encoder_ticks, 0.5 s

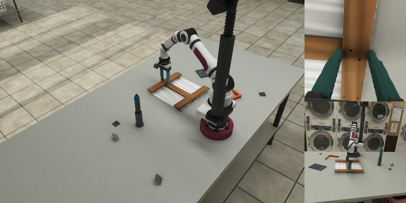R joints 16 56 74 -16 58 63, 480 -143 30, 0 -1 -100, 100 -8 0, 44. Camera -442 906 975, 55 -55 -62, -73 -68 -5
2234,2690,2887,1866,2707,2767,44

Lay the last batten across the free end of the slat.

2234,2693,2886,1866,2705,2767,64
